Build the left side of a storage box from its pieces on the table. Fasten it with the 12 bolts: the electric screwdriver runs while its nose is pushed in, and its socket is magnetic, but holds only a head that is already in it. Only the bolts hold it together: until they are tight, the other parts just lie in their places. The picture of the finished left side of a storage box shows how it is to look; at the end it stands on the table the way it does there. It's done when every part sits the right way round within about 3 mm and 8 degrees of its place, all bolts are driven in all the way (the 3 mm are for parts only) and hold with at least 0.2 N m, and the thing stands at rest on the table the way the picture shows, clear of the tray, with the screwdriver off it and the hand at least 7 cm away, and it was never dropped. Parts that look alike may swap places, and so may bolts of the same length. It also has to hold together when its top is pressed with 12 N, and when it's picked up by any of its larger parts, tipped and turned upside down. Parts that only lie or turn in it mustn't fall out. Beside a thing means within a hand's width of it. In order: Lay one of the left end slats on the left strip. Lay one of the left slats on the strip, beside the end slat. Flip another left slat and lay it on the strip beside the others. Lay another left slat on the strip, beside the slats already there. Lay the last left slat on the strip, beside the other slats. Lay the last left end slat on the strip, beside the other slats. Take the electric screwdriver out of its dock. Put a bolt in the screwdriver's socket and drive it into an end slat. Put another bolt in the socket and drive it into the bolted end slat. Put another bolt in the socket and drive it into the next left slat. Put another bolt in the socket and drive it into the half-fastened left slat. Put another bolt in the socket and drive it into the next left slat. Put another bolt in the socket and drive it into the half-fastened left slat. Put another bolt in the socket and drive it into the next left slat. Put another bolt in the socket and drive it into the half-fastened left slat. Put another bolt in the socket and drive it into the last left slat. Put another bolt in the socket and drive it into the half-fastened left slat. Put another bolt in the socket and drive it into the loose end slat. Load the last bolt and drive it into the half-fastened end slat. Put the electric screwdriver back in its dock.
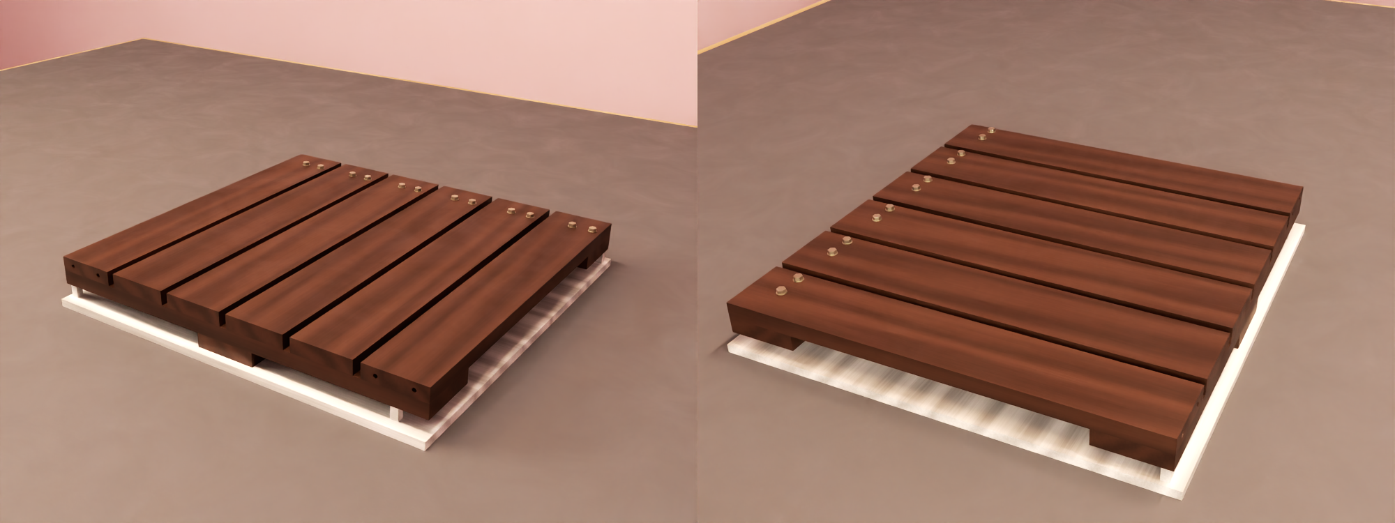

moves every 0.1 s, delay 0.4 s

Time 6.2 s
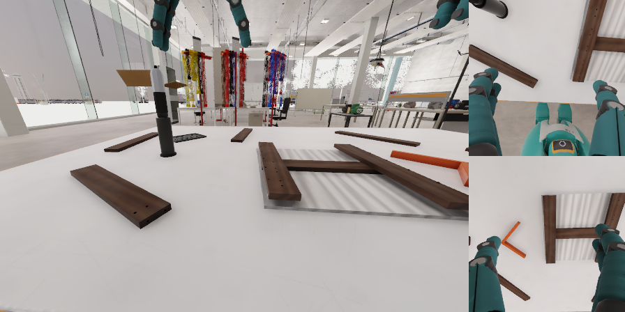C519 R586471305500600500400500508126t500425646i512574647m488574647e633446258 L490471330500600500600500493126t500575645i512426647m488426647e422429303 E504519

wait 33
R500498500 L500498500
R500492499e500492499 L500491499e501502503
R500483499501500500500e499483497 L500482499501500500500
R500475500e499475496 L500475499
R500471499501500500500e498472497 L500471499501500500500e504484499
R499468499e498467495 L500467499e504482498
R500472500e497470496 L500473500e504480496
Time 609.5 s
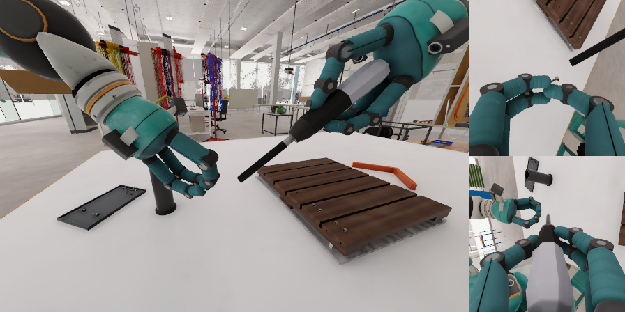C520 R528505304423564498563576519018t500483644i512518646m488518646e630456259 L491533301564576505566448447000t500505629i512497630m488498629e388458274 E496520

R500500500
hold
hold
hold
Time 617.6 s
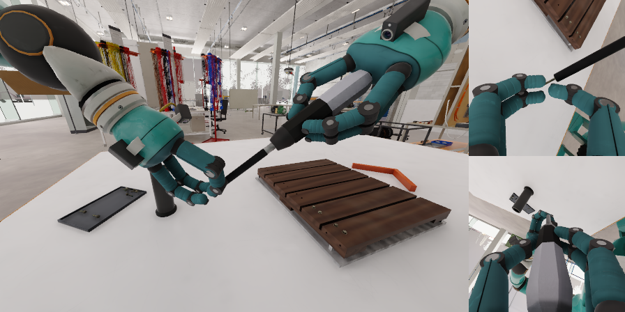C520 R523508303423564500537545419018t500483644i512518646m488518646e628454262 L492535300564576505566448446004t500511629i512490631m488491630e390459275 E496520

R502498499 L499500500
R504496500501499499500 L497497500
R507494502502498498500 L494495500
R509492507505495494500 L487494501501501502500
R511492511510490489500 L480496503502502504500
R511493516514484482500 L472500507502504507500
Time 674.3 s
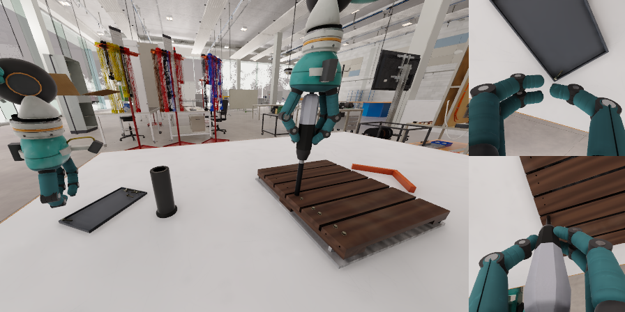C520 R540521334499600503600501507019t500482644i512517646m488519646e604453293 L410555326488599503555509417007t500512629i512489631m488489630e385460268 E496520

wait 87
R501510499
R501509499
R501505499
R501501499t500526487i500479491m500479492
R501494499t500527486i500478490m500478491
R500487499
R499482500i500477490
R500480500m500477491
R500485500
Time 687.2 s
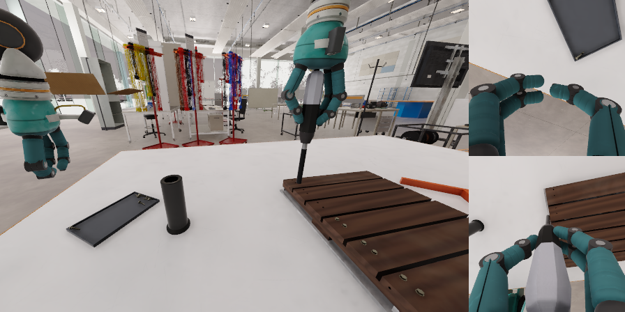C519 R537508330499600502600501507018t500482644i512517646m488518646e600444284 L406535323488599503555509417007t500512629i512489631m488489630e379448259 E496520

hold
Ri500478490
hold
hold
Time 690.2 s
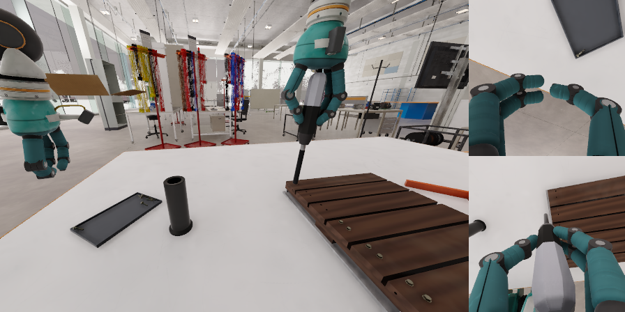C520 R538507330499600503600501507018t500482644i512516646m488518646e601445287 L407535323488599503555509417007t500512629i512489631m488489630e380448260 E496520

L518507505503463497500
L522508506503456496500e511502513
L523509506503451496500
L524509507503450496500
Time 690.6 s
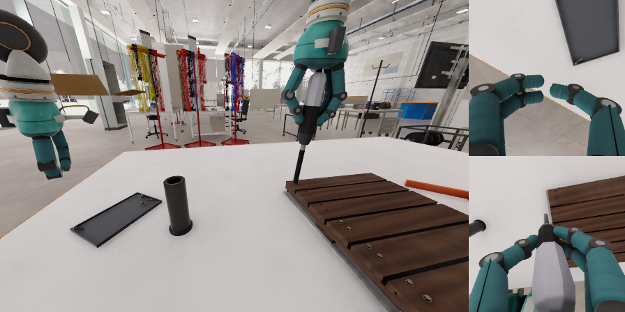C520 R538507330499600503600501507018t500482644i512516646m488518646e601445287 L410536323490599503570509429007t500512629i512489631m488489630e381449261 E496520

L523510506502450496500
L523508507501450496500e512503513
L524509507501450496500
L523509507500450496500
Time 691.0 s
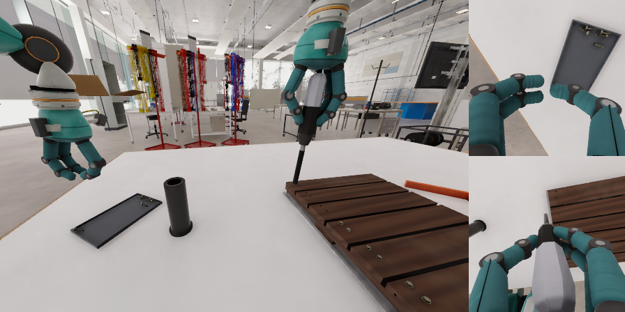C520 R538508330499600503600501507018t500482644i512516646m488518646e601445287 L419540326494600501599506489007t500512629i512489631m488489630e385451267 E496520

L523507507500450496500
L523511505499450496500e515503512
L524511505498450497500
L524509506497450497500
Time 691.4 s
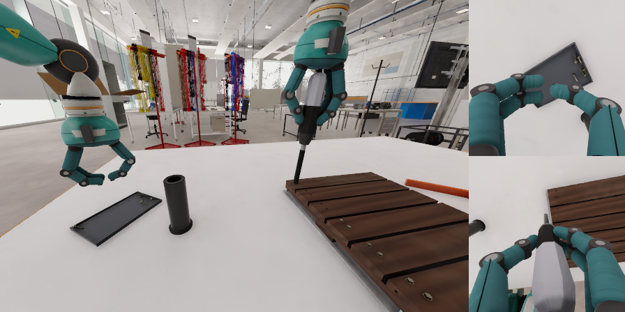C520 R537508334499600502600501507018t500482644i512516646m488518646e601445292 L429544333499600500580500559007t500512629i512489631m488489630e390453277 E496520

L522509506497453497500
L518508506497458497500
L514506504497467498500
L510504502498478499500
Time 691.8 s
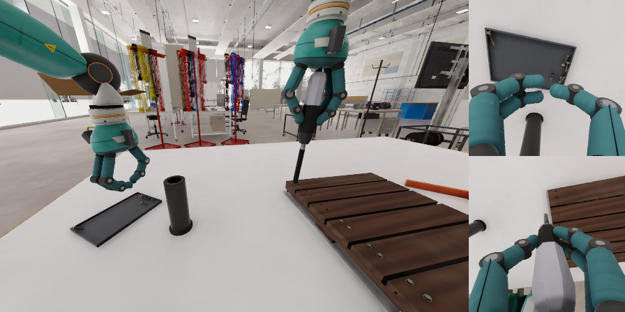C520 R538507330499600503600501507018t500482644i512516646m488518646e601444287 L440548331504600500518500598007t500512629i512489631m488489630e397454278 E496520

L506501501499488499500
L502500501500495500500
hold
Rm500476489
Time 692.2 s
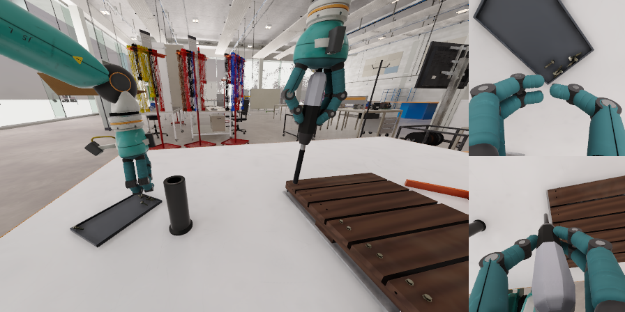C520 R538507330499600503600501507018t500482644i512516646m488518646e601445287 L448551333508600499463504593007t500512629i512489631m488489630e402457282 E496520

hold
hold
hold
hold
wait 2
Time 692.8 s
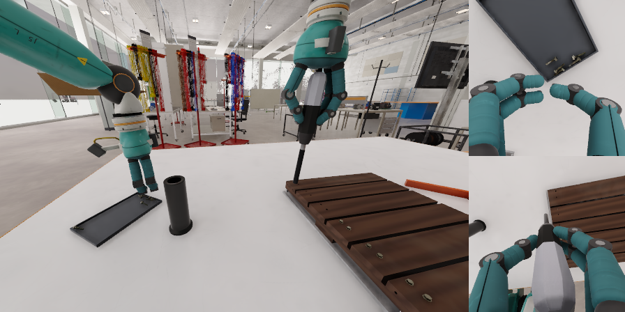C520 R538507330499600503600501507018t500482644i512516646m488518646e601444287 L449551334509600499456505590007t500512629i512489631m488489630e404457282 E496520

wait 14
L499501499
L498504499
L496508499500499499500
L496512498
L496515498500499499500
L497516498499499500500
L498515499
L499513499500499500500
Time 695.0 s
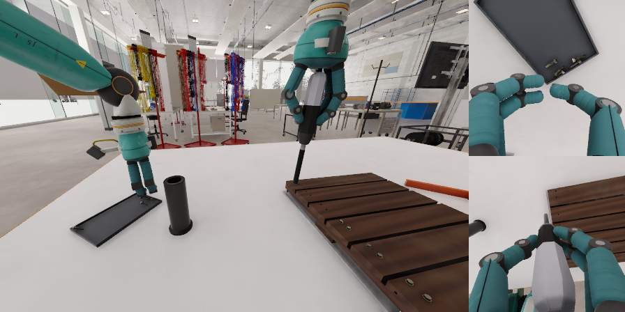C520 R538507330499600503600501507018t500482644i512516646m488518646e601445287 L448553334509600499456505590007t500512629i512489631m488489630e403458282 E496520

L499509500e502502501
L500506500
L501504500
L501504499
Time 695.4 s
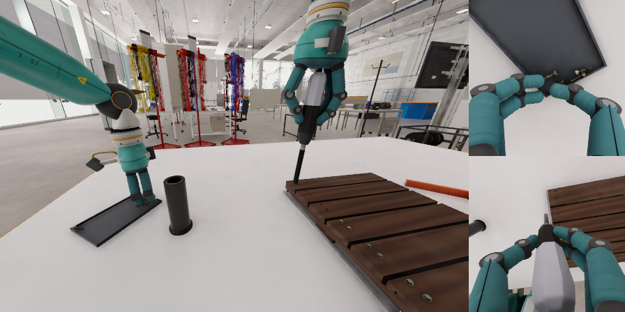C520 R538507330499600503600501507018t500482644i512516646m488518646e601445287 L446559333510600498455506589007t500512629i512489631m488489630e403462283 E496520

L501504499t500502502
Lt500503503
Lt500503504
Lt500504504
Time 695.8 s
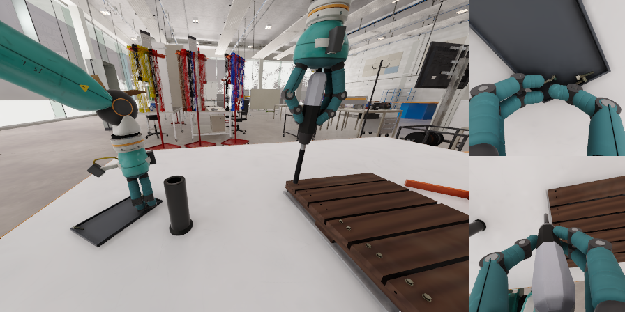C520 R538507330499600503600501507018t500482644i512516646m488518646e601445287 L446562333510600499454505589005t500511628i512489631m488489630e404463283 E496520

Lt500504504
hold
Lt500505505
Lt500498503i500505500m500505500
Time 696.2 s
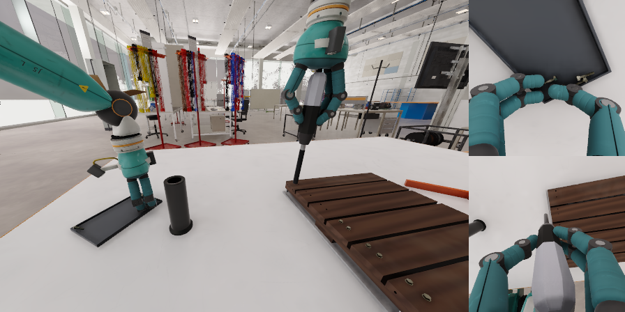C520 R538507330499600503600501507018t500482644i512516646m488518646e601445287 L446562333510600499454505589005t500510627i512489631m488489630e404463283 E496520

Rt500527487 Lt500497502
Lt500496501i500505500m500505500
Lt500501501i500501500m500501500
Lt500499499i500503498m500503498
Lt500496497i500506496m500506496
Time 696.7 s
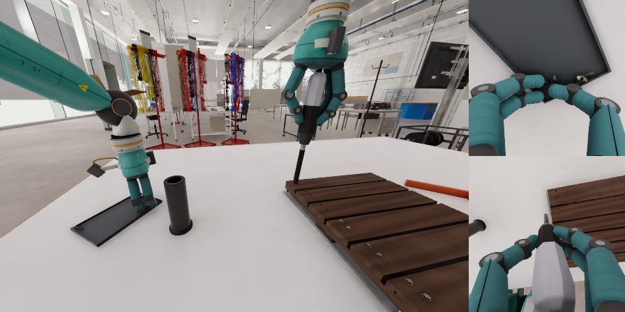C520 R538507330499600503600501507018t500482644i512516646m488518646e601445287 L446562333510600500454505589003t500510629i512489631m488490631e404462283 E496520

Lt500492495i500509494m500508495
Lm500507496
Li500507496
L500499499t500494497m500506497
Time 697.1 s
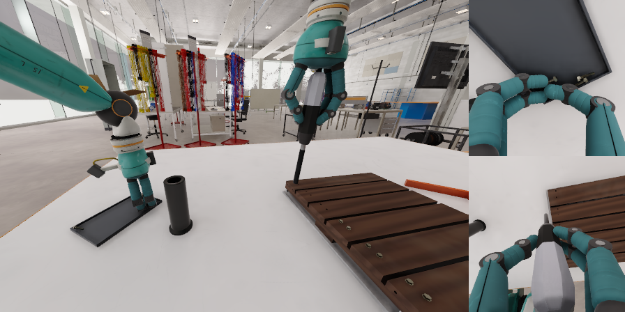C520 R538507330499600503600501507018t500482644i512516646m488518646e601445287 L446562333510600499454505589000t500505627i512493631m488494630e404463283 E496520

L500496499
L500491500i500506497
L500488501t500494497i500507497m500506497
L500488501
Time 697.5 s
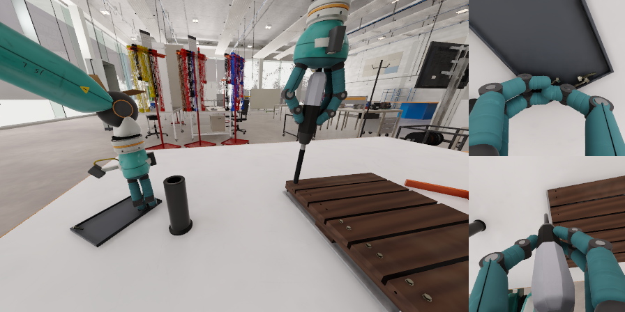C520 R538507330499600503600501507018t500482644i512516646m488518646e601444287 L446562333510600499454505589000t500503626i512496628m488497628e404463283 E496520

L500489500
L500492499
Ri500478491 L500495500m500506497
Lt500494497
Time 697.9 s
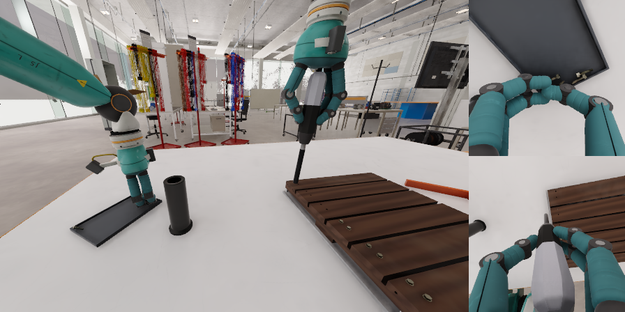C520 R538507330499600503600501507018t500482644i512516646m488518646e601444287 L446559333510600499454506589000t500502626i512497629m488497629e403461283 E496520

Li500506497
Lt500495497m500505497
Lt500495497i500505497
Lt500496498i500505497m500505498
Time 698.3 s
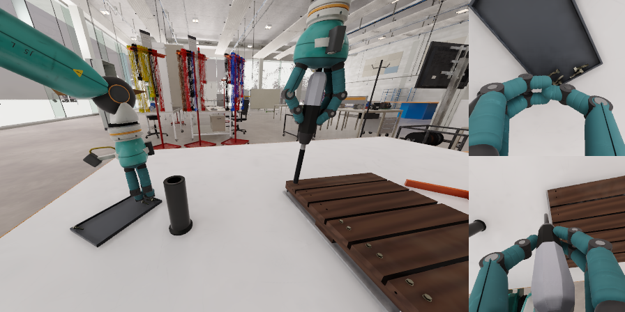C520 R538507330499600503600501507018t500482644i512516646m488518646e601444287 L446556333510600499454506589000t500502626i512497629m488497629e402459282 E496520

hold
hold
Li500504498m500504498
Lt500497499
hold
Li500503498m500503498
Ri500478490 Lt500497499
hold
Lt500497498
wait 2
L500498500t500498499i500503498m500503498
L501496501t500497499
L503493501t500498499
L504492502t500502500i500499499m500499499
L504492502t500507501i500494500m500494500
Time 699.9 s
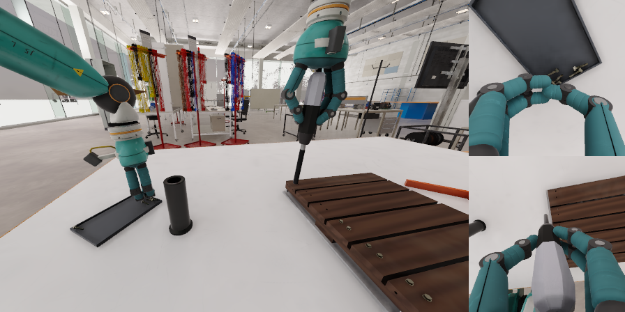C520 R538507330499600503600501507018t500482644i512516646m488518646e601444287 L446556333510600499454506589000t500503628i512497630m488497630e402459282 E496520

L504493501t500508501i500493500m500493500
L503495501t500507502
hold
hold
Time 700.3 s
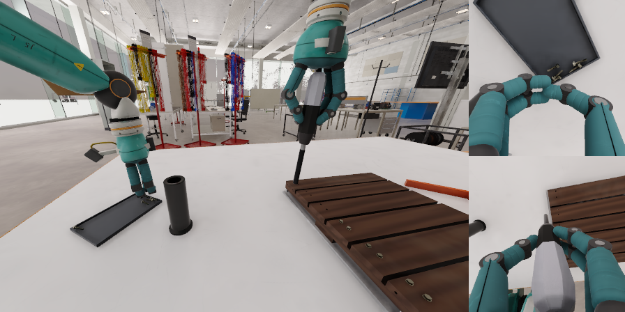C520 R538507330499600503600501507018t500482644i512516646m488518646e601444287 L447553333510600499454506589000t500504628i512496630m488496630e403458282 E496520

Li500499500
hold
hold
hold
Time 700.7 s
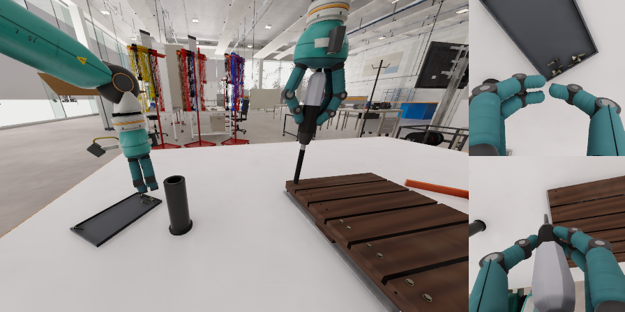C520 R538507330499600503600501507018t500482644i512516646m488518646e601444287 L449551334510600499454506589005t500512630i512490630m488490630e403457282 E496520

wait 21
L500500499t500503500i500497500m500496500
L500500497499503500500t500508500i500492500m500492500
L499501494497506501500t500503500i500497500m500497500
Rt500526487 L499504489495511502500t500509499i500491500m500491500
L499507485494514503500t500502499i500498500m500497500
L498508487494512503500t500510501i500490500m500490500
L499509491496509502500t500514503i500484504m500484504
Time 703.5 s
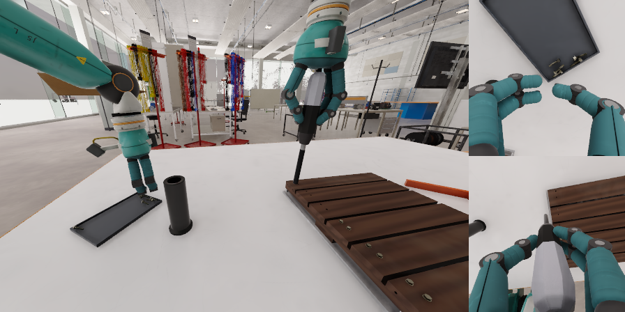C520 R538507330499600503600501507018t500482644i512516646m488518646e601444287 L449551333510600497457507590015t500517630i512485630m488485630e403457282 E496520

L500508495498505501500t500517510i500481513m500481513
L500507496t500516513m500487512
L501504495
Rm500476488 L502501493t500505505i500495504m500495504
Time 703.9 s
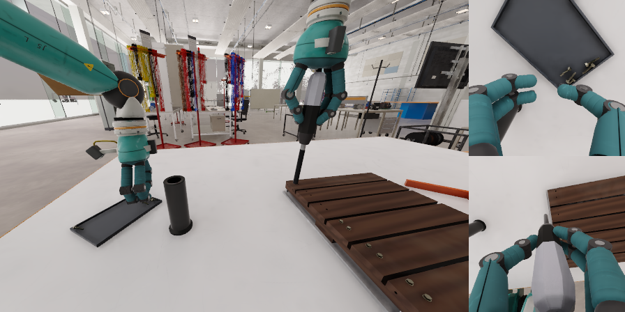C520 R538507330499600503600501507018t500482644i512516646m488518646e601444287 L448554328504599488473513595030t500524630i512478631m488477631e405459283 E496520

L502500492t500503502
L502500492t500502499
Rm500476489 L502497493t500501499
L501493495500501500500t500503501i500502497m500502497
